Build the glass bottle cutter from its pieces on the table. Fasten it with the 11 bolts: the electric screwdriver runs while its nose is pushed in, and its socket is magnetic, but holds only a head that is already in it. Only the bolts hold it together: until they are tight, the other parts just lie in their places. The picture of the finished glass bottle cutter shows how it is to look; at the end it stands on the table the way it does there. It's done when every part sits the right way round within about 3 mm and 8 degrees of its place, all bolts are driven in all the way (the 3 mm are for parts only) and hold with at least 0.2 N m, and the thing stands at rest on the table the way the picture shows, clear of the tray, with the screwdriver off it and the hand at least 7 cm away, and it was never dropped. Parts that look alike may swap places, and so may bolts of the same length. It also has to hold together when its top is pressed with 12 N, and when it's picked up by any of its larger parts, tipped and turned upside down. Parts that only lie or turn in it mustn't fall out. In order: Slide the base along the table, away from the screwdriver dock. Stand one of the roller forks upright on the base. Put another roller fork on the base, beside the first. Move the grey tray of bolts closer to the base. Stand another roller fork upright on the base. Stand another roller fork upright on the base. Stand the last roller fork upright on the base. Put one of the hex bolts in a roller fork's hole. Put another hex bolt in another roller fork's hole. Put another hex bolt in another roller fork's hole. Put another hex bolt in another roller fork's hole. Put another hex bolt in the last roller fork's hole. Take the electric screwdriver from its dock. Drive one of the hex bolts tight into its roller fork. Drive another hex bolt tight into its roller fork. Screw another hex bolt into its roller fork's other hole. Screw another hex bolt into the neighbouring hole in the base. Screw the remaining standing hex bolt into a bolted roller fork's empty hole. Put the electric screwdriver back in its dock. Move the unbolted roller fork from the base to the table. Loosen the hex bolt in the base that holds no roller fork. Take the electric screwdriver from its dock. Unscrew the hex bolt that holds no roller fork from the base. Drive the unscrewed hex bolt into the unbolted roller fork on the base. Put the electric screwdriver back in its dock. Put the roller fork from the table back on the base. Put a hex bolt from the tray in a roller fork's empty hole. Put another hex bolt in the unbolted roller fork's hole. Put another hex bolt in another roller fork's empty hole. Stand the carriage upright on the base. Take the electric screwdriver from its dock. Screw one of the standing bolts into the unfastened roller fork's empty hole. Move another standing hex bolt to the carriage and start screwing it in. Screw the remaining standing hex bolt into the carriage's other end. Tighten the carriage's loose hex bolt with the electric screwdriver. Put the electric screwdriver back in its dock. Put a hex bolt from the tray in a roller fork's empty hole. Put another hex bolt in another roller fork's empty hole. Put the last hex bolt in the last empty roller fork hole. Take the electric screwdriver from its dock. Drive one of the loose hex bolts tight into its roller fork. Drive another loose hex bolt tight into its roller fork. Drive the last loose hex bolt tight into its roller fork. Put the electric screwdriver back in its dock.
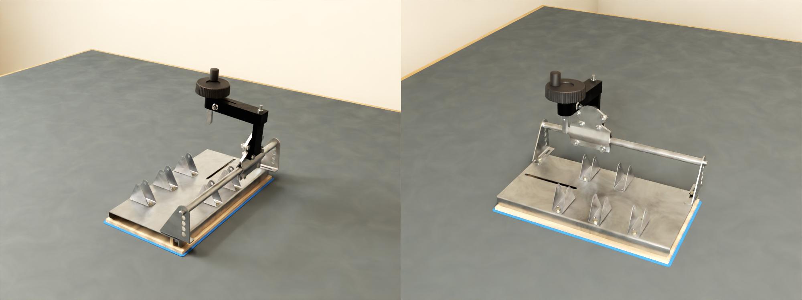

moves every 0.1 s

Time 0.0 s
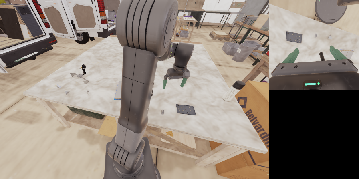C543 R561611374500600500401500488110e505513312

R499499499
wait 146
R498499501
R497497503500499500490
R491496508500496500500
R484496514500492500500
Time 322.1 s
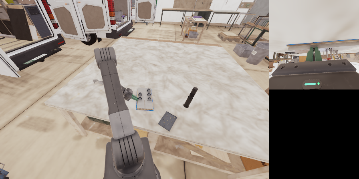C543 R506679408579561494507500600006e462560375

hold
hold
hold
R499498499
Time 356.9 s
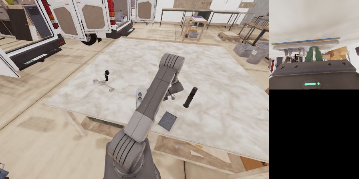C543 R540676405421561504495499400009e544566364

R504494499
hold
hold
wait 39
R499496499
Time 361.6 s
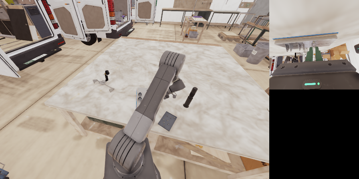C543 R541670405421561504495499400009e543561361

R498476497498506502500
R496481494495512504500
R493487491492518507500
R491493488490521509500
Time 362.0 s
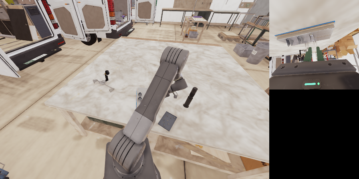C543 R540662403419557513478491403016e543555356

R491496488489523509500
R490498488489524510500
R490498487489524511500
R491498486489523511500
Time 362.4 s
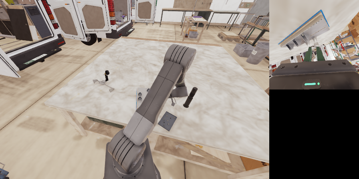C543 R536661398419549533449471419016e546551350

R493497486489522512500
R493497487489521512500
R493498487489521512500
R492497487490521513500
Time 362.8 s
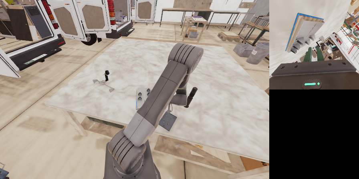C543 R533660394424543549435452441016e548547344

R493497486490521513500
R494498486490520513500
R493498486490519514500
R494499486491519515500
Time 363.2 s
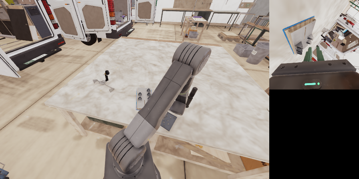C543 R530659388435537567434429475016e551545338

R495499486491519515500
R498500486491519514500
R501501487492519515500
R505502486492518515500
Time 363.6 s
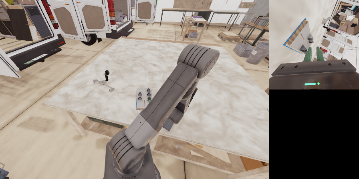C543 R529660382449533579448414502016e555546334

R509502486492518516500
R510503486493518516500
R511504486493518516500
R512504486493518516500
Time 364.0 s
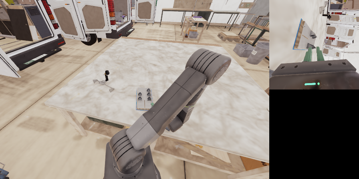C543 R534661376463532587473406523016e561548328

R512504485493519516500
R511505485494519516500
R511505486495518516500
R511505487495518517500
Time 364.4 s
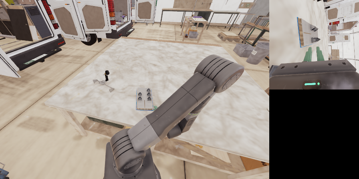C543 R539663370481533592504406535016e567551321

R511505487495518517500
R512505489496518517500
R514505492496518517500
R517505495497518517500
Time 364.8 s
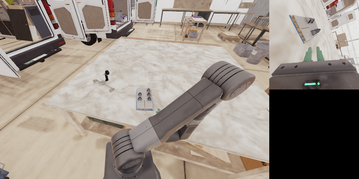C543 R545666366497536593538414535016e572553315

R518505498497518516500
R518505499497519516500
R518505500497519516500
R519505499498519517500
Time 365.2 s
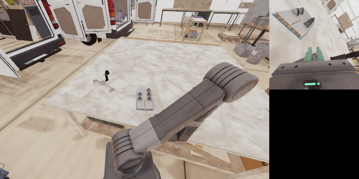C543 R551668365511541591562426526016e572553314

R518505499499519517500
R518505498499519516500
R517505498499519516500
R518505498500520516500
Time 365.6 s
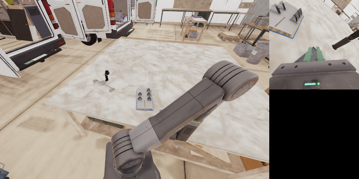C543 R561670364526547584585448503016e571551314

R518505498500520516500
R518505498500520516500
R518505497500521516500
R518505498501521516500
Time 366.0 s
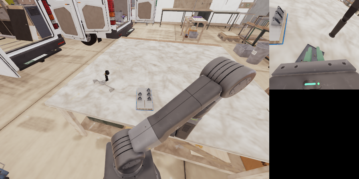C543 R569673364537555575592470476016e568549315

R518505499501521516500
R517506499501521515500
R515507499501521514500
R513509498501518512500
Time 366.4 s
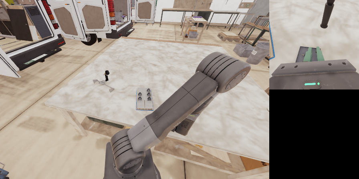C543 R576675363544562565586489451016e564546318

R509510499501513509500
R505509499501507505500
R501507500500503502500
R500504500
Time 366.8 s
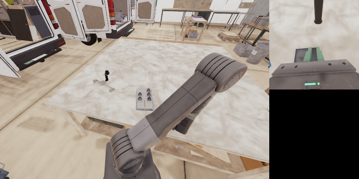C543 R579679363547566558578499437016e565548320

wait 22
R499500500500500500497
hold
hold
hold
